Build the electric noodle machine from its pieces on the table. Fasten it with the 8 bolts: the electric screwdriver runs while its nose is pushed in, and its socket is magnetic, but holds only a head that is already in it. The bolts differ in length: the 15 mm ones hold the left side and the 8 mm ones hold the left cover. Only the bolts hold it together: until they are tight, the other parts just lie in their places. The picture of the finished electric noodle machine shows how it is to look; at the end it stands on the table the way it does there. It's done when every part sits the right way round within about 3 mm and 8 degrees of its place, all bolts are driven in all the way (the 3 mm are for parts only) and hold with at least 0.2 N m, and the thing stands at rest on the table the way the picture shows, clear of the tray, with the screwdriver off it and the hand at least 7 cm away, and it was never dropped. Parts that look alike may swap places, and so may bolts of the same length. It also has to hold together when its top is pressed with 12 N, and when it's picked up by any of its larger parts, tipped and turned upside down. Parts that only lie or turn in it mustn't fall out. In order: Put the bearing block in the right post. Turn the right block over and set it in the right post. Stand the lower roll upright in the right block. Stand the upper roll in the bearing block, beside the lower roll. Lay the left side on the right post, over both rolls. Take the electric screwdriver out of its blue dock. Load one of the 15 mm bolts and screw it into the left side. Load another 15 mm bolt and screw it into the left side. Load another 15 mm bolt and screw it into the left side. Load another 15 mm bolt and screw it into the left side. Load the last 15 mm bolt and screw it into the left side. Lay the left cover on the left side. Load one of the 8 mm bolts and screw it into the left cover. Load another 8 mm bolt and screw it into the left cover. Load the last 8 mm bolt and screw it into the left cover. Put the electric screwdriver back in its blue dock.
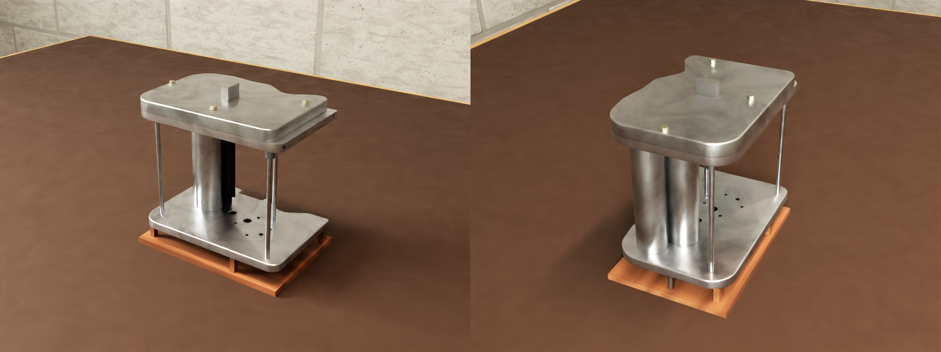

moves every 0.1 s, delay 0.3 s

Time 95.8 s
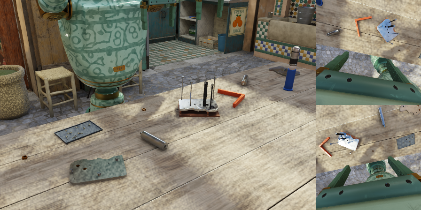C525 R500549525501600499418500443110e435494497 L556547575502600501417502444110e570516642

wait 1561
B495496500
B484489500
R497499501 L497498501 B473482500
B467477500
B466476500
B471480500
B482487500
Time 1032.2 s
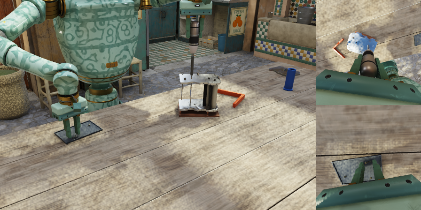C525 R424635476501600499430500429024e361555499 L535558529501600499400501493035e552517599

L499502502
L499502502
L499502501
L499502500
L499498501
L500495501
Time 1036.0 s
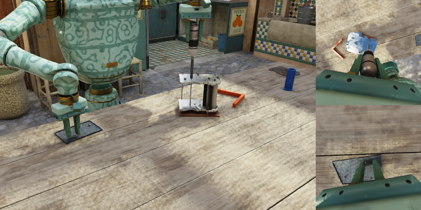C525 R424635476501600499430500429024e361555499 L535561530502600499400502493035e553519600

hold
hold
L499503501
hold
Le500496500
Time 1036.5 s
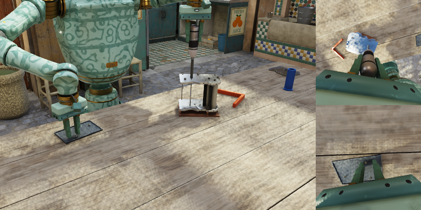C525 R424635476501600499430500429024e361555499 L535562530502600499400502493035e553520600

L499504501
hold
hold
L499504501
L499505501
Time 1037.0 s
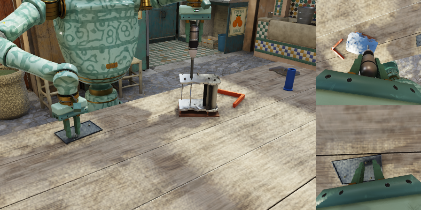C525 R424635476501600499430500429024e361555499 L535562530502600499400502493035e553519600

hold
hold
hold
L500504501
L500505501
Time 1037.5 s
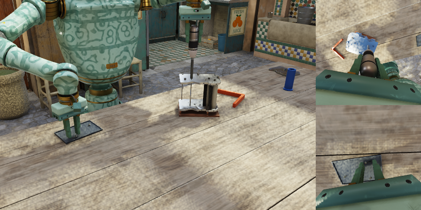C525 R424635476501600499430500429024e361555499 L535562530502600499400502493035e553519600

hold
hold
hold
hold
hold
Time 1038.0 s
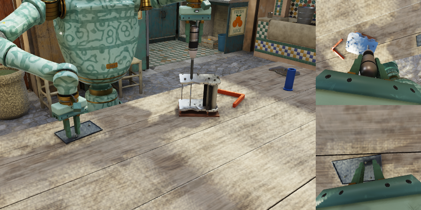C525 R424635477501600499430500429024e361555499 L535563530502600499400502493035e553519600

L499505501
hold
hold
hold
hold
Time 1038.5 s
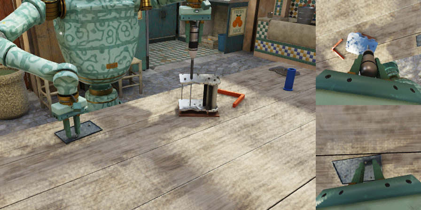C525 R424634477501600499430500429024e361555499 L535563530502600499400502493035e553519600

hold
hold
L500505501
hold
hold
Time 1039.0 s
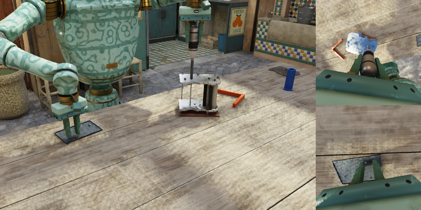C525 R424635477501600499430500429024e361555499 L535563530502600499400502493035e553519600

hold
hold
hold
hold
L499505501
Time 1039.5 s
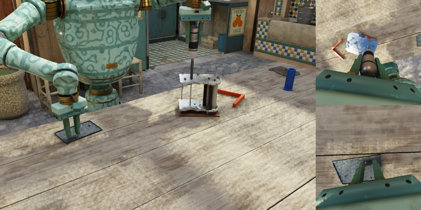C525 R424635477501600499430500429024e361555499 L535563530502600499400502493035e553519600

hold
hold
hold
hold
hold
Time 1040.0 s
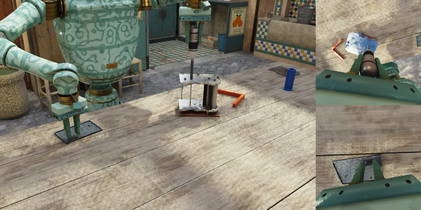C525 R424634477501600499430500429024e361555499 L535563530502600499400502493035e553519600

hold
hold
hold
L499505501
hold
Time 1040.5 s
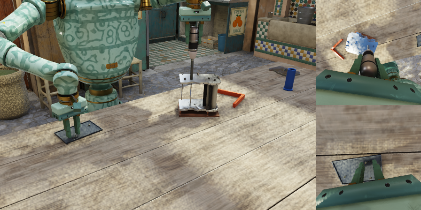C525 R424635477501600499430500429024e361555499 L535563530502600499400502493035e553519600

hold
L500504501
hold
hold
L499505501
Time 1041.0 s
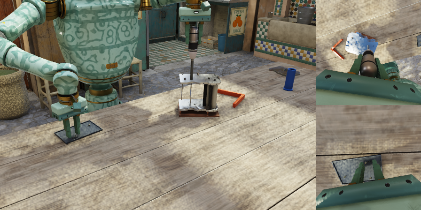C525 R424634477501600499430500429024e361555499 L535564530502600499400502492035e553519600

hold
hold
hold
hold
hold
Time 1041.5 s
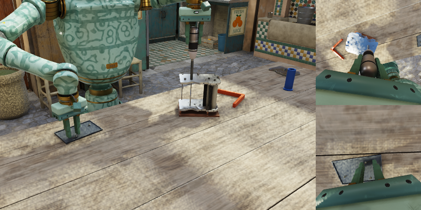C525 R424634477501600499430500429024e361555499 L535564530502600499400502493035e553520600

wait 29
R500500500
R500502500500499500500
R501503501
R501503501
R500503500
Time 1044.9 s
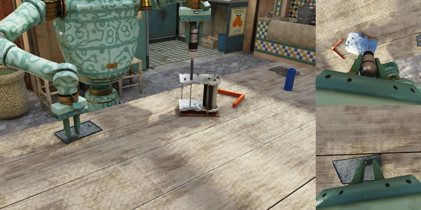C525 R424635476501600499430500428024e361556499 L535564530502600499400502493035e553520600

R500503499
R501503499
hold
R500500501
hold
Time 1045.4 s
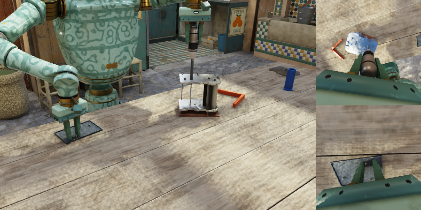C525 R424637476501600499430500428024e361557499 L535564530502600499400502493035e553520600

hold
hold
hold
R500500500500499499491
hold
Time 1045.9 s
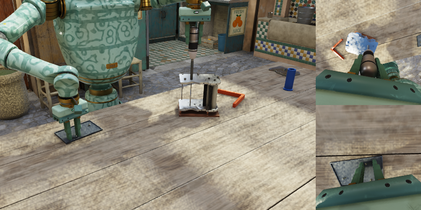C525 R424637477501600499430500428024e361557499 L535564530502600499400502493035e553520600

R500500500500500500500
hold
R500497501
R499494502
R498494503
R496498504
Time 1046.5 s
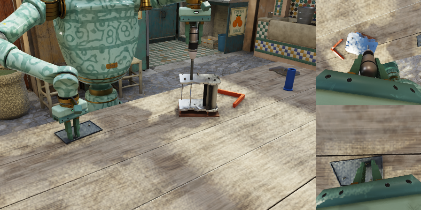C525 R424637477501600499431500428017e361556499 L535564530502600499400502493035e553520600

R496503504
R498505503
R500504501500500500507
hold
hold
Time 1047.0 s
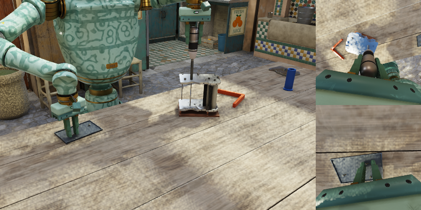C525 R423636478501600499431500428017e359556499 L535564530502600499400502493035e553520600

hold
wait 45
R500499501
R500494501500501500500
R499491500500504501500
R500493500499512501500
